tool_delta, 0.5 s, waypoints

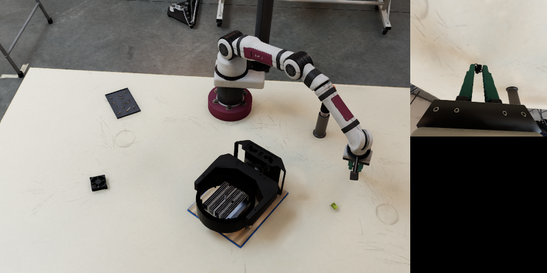R 494 1224 993, 22 92 32, -91 8 40, 17. Camera 1267, 0 73 68, 100 0 0

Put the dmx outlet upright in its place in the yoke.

R480512501507477561493
